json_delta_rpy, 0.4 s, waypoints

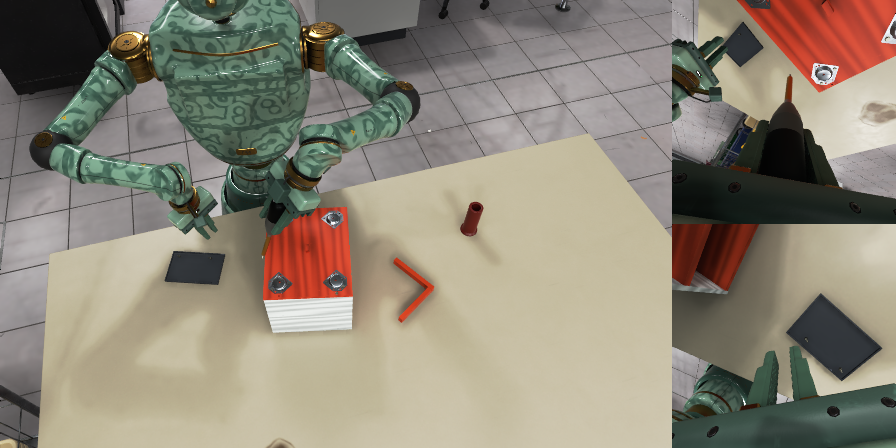R 432 -88 134, 0 20 -98, 70 -70 -14, 15. L 586 104 372, 16 -52 -84, 85 51 -16, 36. Base. Camera 1204 206 1219, -58 3 -82, 7 100 -2

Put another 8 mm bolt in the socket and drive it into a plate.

{"right": {"position": {"x": -13.5, "y": -28.8, "z": -61.8}, "rotation": {"roll": -11.3, "pitch": 0.5, "yaw": -18.0}}, "left": {"position": {"x": 79.6, "y": -9.8, "z": -0.1}, "rotation": {"roll": 16.9, "pitch": 0.2, "yaw": 11.8}, "grip": 0.24}, "base": {"forward": 0.0, "left": -0.1, "turn_left": 0.0}}
